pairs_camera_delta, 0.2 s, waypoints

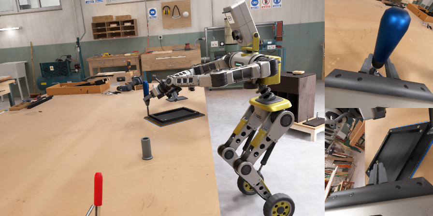R 85 -57 1842, 15 63 -76, -79 54 29, 2. L -95 -60 1771, -73 44 52, 45 -26 85, 34. Base. Camera 521, -8 -96 -26

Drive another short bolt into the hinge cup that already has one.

R: position x=-6 y=+8 z=-42 rotation rx=-10.8 ry=-8.8 rz=+13.0 grip=+2 | L: position x=+1 y=+5 z=+1 rotation rx=-0.1 ry=+0.1 rz=-0.5 grip=-10 | base forward=+0 left=+0 turn_left=+0.0
